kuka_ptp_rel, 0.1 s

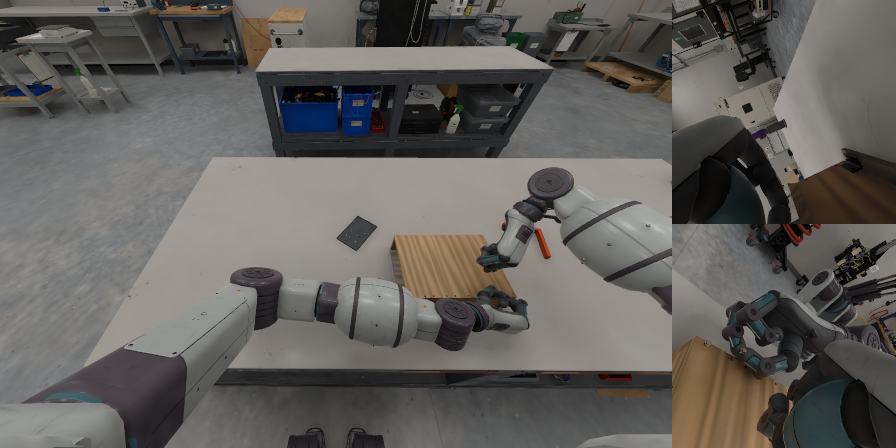R joints 41 62 -25 97 106 -105 -140, 517 -412 132, 16 38 -91, -91 41 1, 0, tips 47 77 128, 30 53 81, 7 50 80. L joints 64 1 -97 98 -20 -30 -16, 433 -468 104, 80 -55 -24, 58 82 4, 0, tips 25 -51 133, 28 -66 134, 9 -54 85. Torso joints 503. Base. Head 0 50. Camera 177 0 707, 64 0 -77, 0 -100 0

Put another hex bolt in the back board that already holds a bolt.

L: PTP_REL {A1 -0.03, A2 0.10, A3 -0.06, A4 0.38, A5 0.02, A6 -0.29, A7 -0.08}
